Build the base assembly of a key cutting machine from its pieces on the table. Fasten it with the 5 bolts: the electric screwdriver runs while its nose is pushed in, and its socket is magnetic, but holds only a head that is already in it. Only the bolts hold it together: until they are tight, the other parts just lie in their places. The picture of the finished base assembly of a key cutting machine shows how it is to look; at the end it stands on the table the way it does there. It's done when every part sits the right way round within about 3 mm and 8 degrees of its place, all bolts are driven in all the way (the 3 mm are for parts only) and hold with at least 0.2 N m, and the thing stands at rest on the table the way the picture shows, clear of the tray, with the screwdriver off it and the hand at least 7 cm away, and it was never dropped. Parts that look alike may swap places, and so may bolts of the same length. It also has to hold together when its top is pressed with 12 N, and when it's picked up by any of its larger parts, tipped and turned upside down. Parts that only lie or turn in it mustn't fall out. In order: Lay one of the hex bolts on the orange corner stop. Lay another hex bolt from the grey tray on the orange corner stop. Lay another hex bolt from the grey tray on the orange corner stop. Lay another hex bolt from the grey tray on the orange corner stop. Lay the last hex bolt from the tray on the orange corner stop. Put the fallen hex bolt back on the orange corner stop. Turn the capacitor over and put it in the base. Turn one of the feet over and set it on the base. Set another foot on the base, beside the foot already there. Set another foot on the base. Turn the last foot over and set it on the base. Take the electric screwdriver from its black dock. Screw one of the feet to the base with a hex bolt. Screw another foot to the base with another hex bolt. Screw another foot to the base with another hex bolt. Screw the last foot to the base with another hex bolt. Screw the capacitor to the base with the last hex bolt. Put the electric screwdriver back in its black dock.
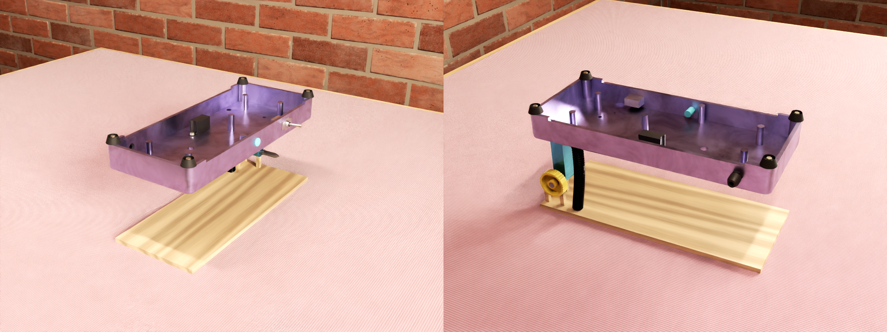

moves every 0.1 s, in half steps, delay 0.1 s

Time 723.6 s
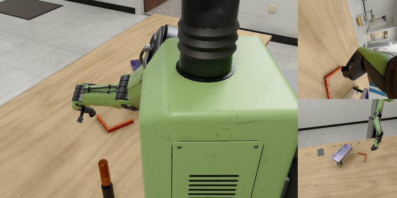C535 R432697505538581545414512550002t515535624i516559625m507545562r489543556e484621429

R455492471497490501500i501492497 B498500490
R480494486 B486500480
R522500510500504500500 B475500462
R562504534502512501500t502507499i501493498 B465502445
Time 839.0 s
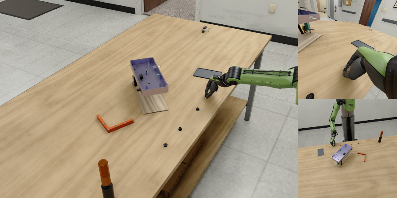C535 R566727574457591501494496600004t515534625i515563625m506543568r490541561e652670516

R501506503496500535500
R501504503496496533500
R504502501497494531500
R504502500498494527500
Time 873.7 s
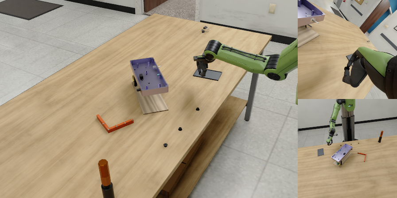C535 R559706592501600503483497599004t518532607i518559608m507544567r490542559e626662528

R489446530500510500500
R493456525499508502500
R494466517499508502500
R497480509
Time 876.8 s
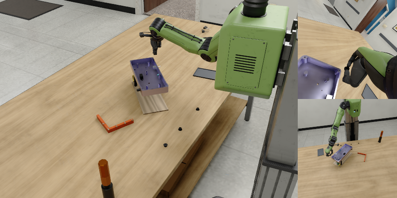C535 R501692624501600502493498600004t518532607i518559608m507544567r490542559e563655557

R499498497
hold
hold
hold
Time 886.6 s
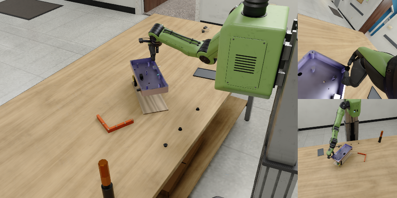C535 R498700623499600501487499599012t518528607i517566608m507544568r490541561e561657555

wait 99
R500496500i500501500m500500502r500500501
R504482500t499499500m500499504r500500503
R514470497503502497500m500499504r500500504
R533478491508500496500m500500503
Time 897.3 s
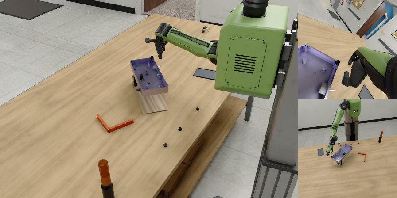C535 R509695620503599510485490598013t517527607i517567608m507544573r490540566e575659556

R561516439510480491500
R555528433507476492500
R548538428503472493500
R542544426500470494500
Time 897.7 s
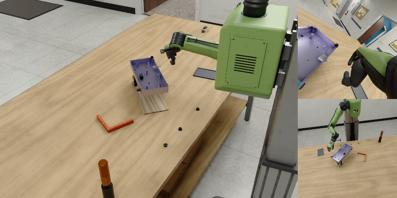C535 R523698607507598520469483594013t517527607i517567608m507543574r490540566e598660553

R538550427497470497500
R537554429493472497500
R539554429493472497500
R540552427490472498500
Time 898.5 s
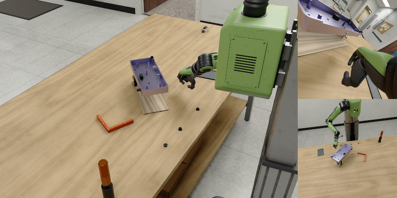C535 R541718577503599514432492573013t517527607i517567608m507543574r490540566e627652544

R543528431487480501500
R538522437489484502500
R533516446489486502500
R527510457491490501500
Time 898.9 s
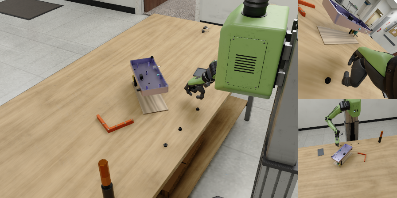C535 R550724562500600505422497563013t517527607i517567608m507543574r490540566e636647540

R523508466494492500500
R514504480496496500500
hold
hold
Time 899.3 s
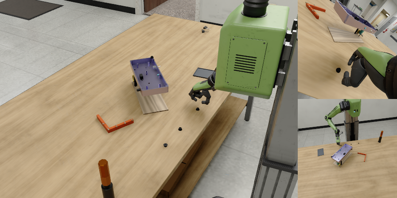C535 R554726554499600500419500558013t517527607i517567608m507543574r490540566e640645538

hold
hold
hold
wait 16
R499504497
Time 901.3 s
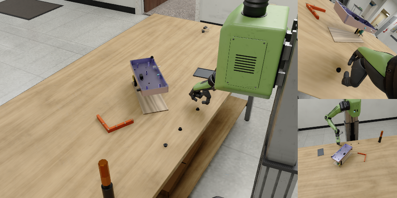C535 R554726554499600499419500558013t517527607i517567608m507543574r490540566e640644538

R498508495
R498508495
R498508495
R496508494
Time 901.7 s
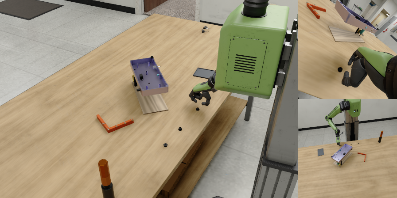C535 R554728554499600500419500558013t517527607i517567608m507543574r490540566e640646536

R496506494500502500500
R498506495
R496508494
R496508494
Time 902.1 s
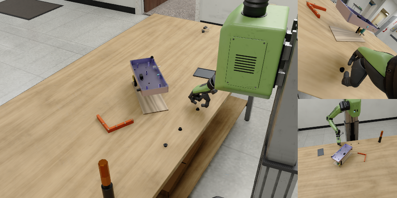C535 R553729552499600500419500559013t517527607i517567608m507543574r490540566e639649532

R495508496
R497508497500498500500
R498508495
R498506495
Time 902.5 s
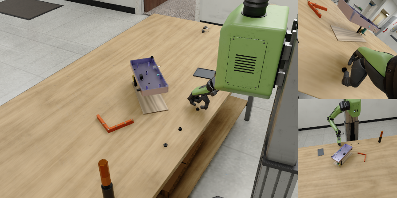C535 R552731551499600500419499559013t517527607i517567608m507543574r490540566e639652529

R499506497500500500500
R500506500
R500506500
R500506500
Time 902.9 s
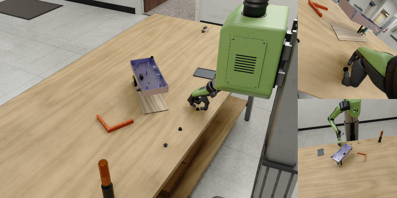C535 R552733551499600500419499559013t517527607i517567608m507543574r490540566e638653528

R500506500
R498504499
R498504499
R500504500
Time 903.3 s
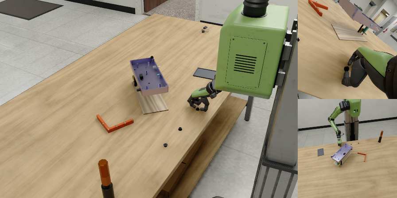C535 R552734551499600500419499559013t517527607i517567608m507543574r490540566e638654527

hold
R500502500
R500502500
R500502500
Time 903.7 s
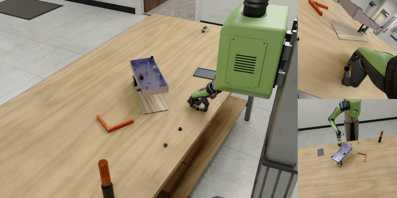C535 R552735551499600500419499559013t517527607i517567608m507543574r490540566e638655526

R500504500
hold
R500500500
Rt500501500i500501500
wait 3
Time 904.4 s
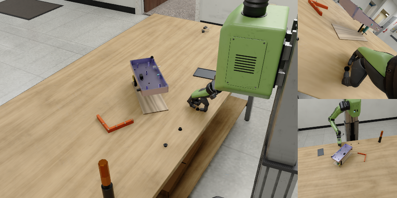C535 R552735551499600500419499559012t517528607i517567607m507543574r490540566e638655526

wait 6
Ri499500501
R500498500
hold
hold
hold
Ri500500499
hold
hold
hold
Rt500503499i500497500
Rt500505500i500495501
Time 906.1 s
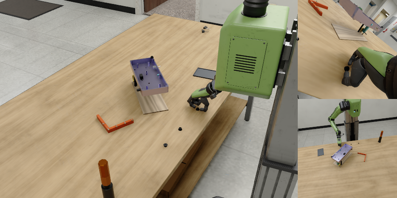C535 R552735551499600500419499559012t517528607i517567607m507543574r490540566e638655526

hold
Ri500495500
Ri501494500
Rt500501500i501494500
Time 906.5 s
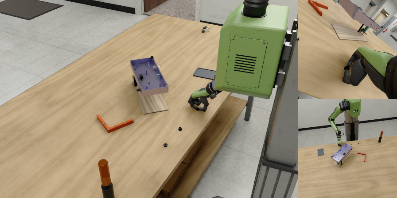C535 R552734551499600500419499559004t517533607i518561608m507543574r490540566e638655526

Rt500499499i500499499
Rt501501498i501498498m500500499r500500499
Rt501502498m500500497r500500497
Rt500503499i500497499
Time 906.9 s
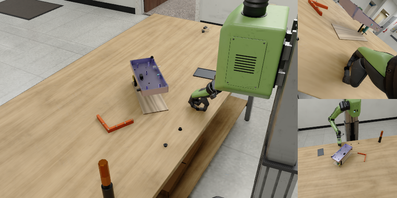C535 R552735551499600500419499559004t518532606i519559608m507544574r490541565e638655526

R500500500m500500497r500500497
Rm500500497r500500497
Ri501496498m500500497
Rm500500497r500501498
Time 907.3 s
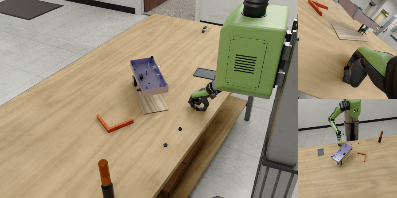C535 R552734551499600500419499559004t518532607i518559608m507544569r490541561e638654526

hold
Rr500501499
Rm500501499
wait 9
R496488505
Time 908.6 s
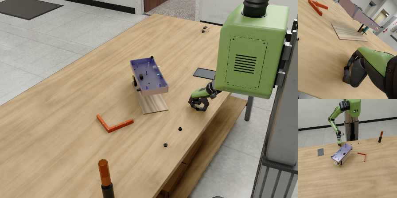C535 R552734551499600500419499559004t518532607i518559608m507545566r490542559e638654526

R489472511503502499500
R475462527505504498500
R462464546509508499500
R451464557511512498500
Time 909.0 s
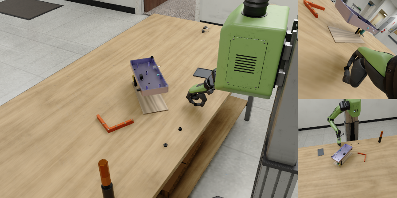C535 R549728556500600503421498561004t517532607i518559608m507545566r490542559e637653530

R445462563512514496500
R440454563514516497500
R442450564512516496500t500503498
R445446563511518498500
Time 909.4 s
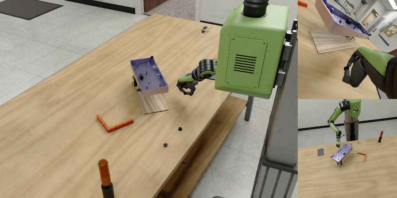C535 R537720569503599512428494569004t517533607i518559608m507545566r490542559e626658536

R448440564511518498500
R453436564511518500500
R455432562509520499500
R457430563509522499500
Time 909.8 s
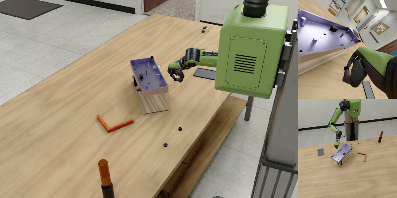C535 R526707583506598519438489578004t517533606i518559608m507545566r490542559e613663542

R457432563506522500500
R455434564504522501500
R453436564501520503500
R447444561499518504500
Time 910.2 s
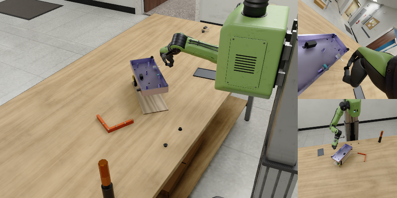C535 R516692597509597521452486587004t517533606i518559608m507545566r490542559e595664549

R441454561494516504500
R435470559492512505500
R430486555492506505500
R429504548491502507500
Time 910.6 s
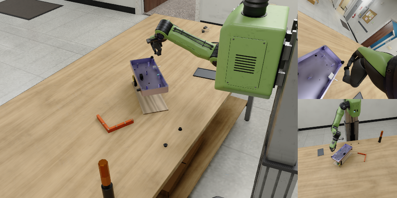C535 R501684609508599514462490592004t517533606i518559608m507545566r490542559e574661553

R430516538489498507500
R430524527492494505500
R433526520493492506500
R441524510493494506500
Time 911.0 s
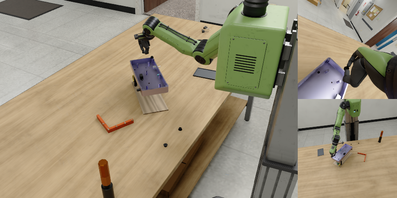C535 R485688617504600506460496592004t517533606i518559608m507545566r490542559e556656554

R447520504493494506500
R455516500496494505500t501502499
R464512499497494503500
R477508498i500496498
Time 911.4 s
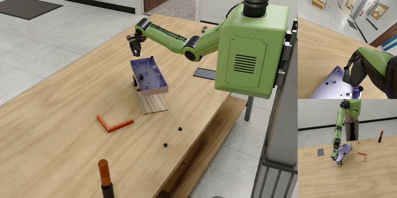C535 R474692618500600501456499590004t518533606i518559608m507545566r490542559e545651553

hold
hold
hold
R500500500
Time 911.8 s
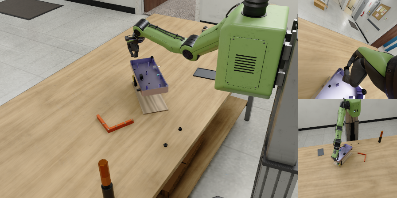C535 R472692617500600501455499589004t518533607i518559608m507545566r490542559e542650552

hold
R498500499500500500500
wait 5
Rt499503498
hold
hold
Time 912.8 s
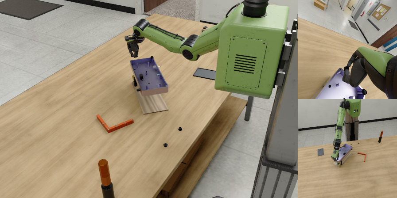C535 R472692617500600501455499589004t518533607i518559608m507545566r490542559e542650552

Rt500502499
hold
hold
hold
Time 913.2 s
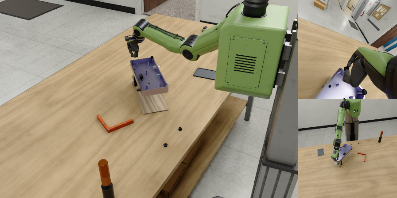C535 R472692617500600501455499589004t517533607i518559608m507545566r490542559e542650552

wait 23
Rt500503498
hold
hold
hold
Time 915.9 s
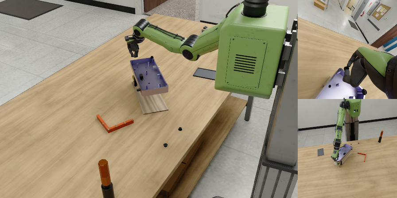C535 R472692617500600501455499589003t517533607i518559608m507545566r490542559e542650552

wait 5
Ri501496499
hold
hold
hold
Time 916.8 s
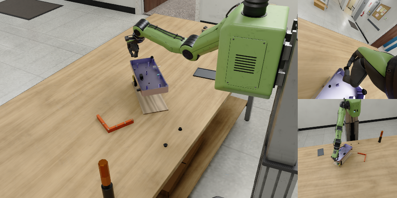C535 R472692617500600501455499589003t517533606i519558609m507545566r490542559e542650552

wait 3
Ri500496498
hold
R500502500
R496510499500498500500
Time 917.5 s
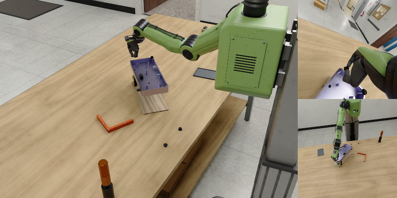C535 R472692617500600501455499589003t517533606i518558609m507545566r490542559e542650552

R490518498500496500500
R488522498499496502500
R490520498
R494516498501498503500
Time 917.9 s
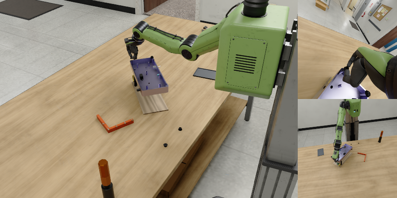C535 R471696617499600501453499588003t517533606i518558609m507545566r490542559e541649552

R499510497502498501500t500502499
hold
hold
hold
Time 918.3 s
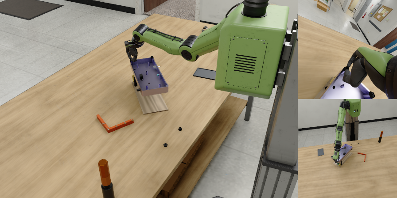C535 R470698617499600501452498588003t517533607i518558608m507545566r490542559e541650551

hold
R500500500
hold
hold
hold
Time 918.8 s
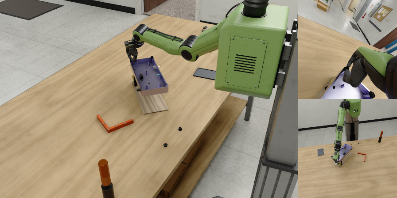C535 R470698617499600501452498588003t517533607i518558608m507545566r490542559e541650551

hold
R500502500
hold
R497504501498500499500
hold
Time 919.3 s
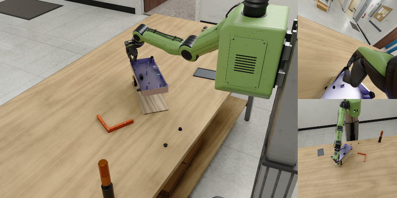C535 R470698617499600501452498588003t517533607i518558608m507545566r490542559e541650551

hold
R500506500
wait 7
Rt500501499i500498499
Rt500499500i500501500
Rt500498500i500502500
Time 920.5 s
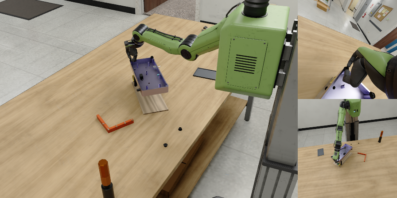C535 R470699617499600501452499588004t517533607i518558608m507545566r490542559e540649551

R500504500t500496501i500503500
Rt500496500i499504500
Rt500496500i499506500m500499502r500499502
Rt500499499m500499505r500499504
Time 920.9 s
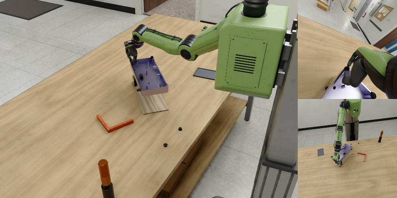C535 R470699617499600500452499588010t517528607i518562608m507545566r490542559e540649551

Rm500500506r500499505
Rm500500505r500499504
hold
hold
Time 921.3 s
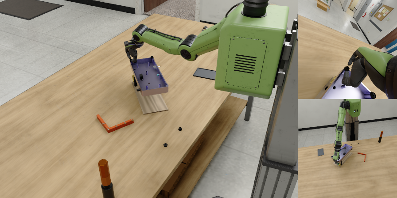C535 R470699617499600500452499588012t517528606i517566608m507544573r490540565e540649551

Rr500500501
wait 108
R500498500t500499500
R500484500
R500466500
R501458498500502500500
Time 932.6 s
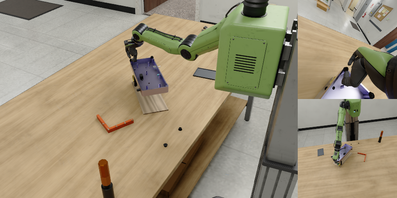C535 R470697617499600501452499588013t517527606i517566608m507544574r490540566e540649551

R501462498500502500500
R501478498
R500492500
hold
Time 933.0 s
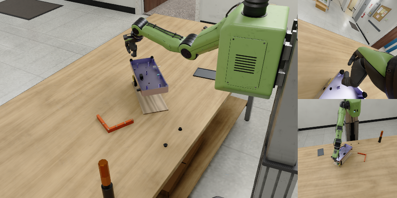C535 R470690617499600501453499589013t517527606i517566608m507544574r490540566e541649552

hold
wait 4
B497500502
R493500495500498500500 B489500507
R484498486499496502500 B477500515
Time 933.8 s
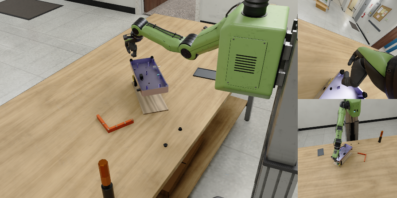C535 R470691616499600501453499588013t517527606i517566608m507544574r490540566e541648552

R477494475497494501500 B464499523
R475492469497492501500 B452499530
R474494471499492502500 B445498535
R479498475499494502500 B440498538
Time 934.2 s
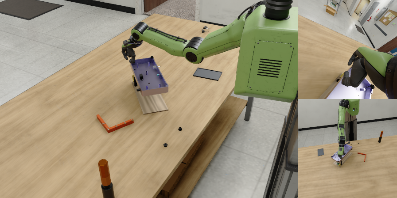C535 R468690596499600499442500582013t517527606i517566608m507544574r490540566e545647542

R482498480499494502500 B439498538
R490500492 B440498537
B444498536
R502502505500502500500 B451498531
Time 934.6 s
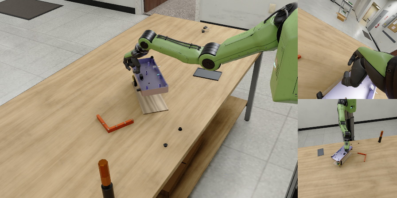C535 R474690569498600498430500572013t517527606i517566608m507544574r490540566e558647526

R510502514500504500500 B462499524
R516504527501506498500 B473499516
R519504535503508499500 B486500508
R521504536503508499500 B491500502
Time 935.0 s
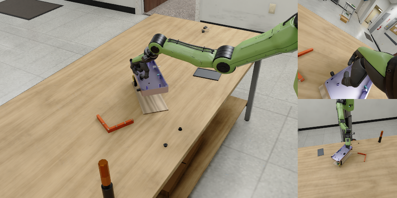C535 R484690560498600499428499569013t517527606i517566608m507544574r490540566e569648519

R517504528501508498500 B483500502
R512500515501504498500 B469500505
R511492500 B461500505
B463500504
